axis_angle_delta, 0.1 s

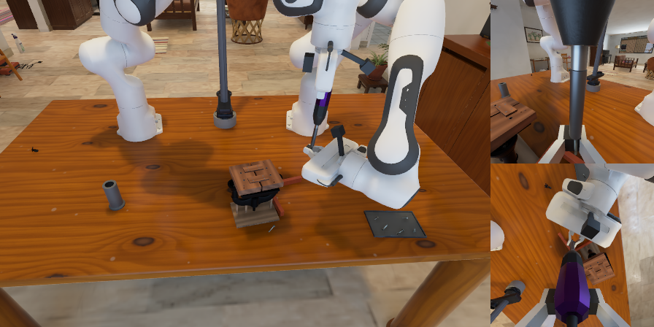R 461 243 365, 2 0 -100, 95 -31 1, 31. L 463 241 182, -71 -70 3, -70 71 -1, 0. Camera 1118 3 669, -78 6 -63, 7 100 1

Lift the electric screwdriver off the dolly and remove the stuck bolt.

right position: 0.2 -0.1 -0.1; rotation: 0.13 0.99 0.01 0.4; gripper: 2.3
left position: -0.2 -0.1 0.0; rotation: 0.64 -0.77 0.07 2.5
